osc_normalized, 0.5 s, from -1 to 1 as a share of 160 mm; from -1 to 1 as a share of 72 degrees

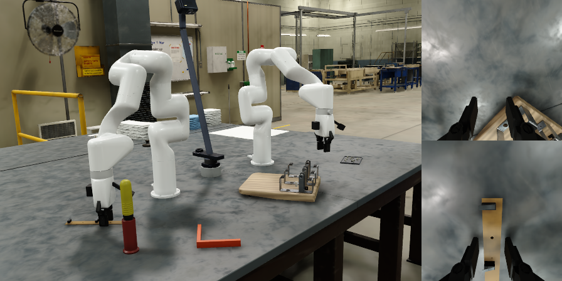R 153 -665 25, -1 0 -100, 67 -74 -1, 42. L 437 314 146, -1 0 -100, 89 -46 -1, 46. Camera 1361 -1286 538, -71 68 -19, 69 72 -4

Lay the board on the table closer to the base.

[0.006, -0.002, -0.001, -0.003, -0.003, -0.002, 1.00, -0.051, 0.687, -0.208, -0.003, -0.007, 0.357, 0.76]
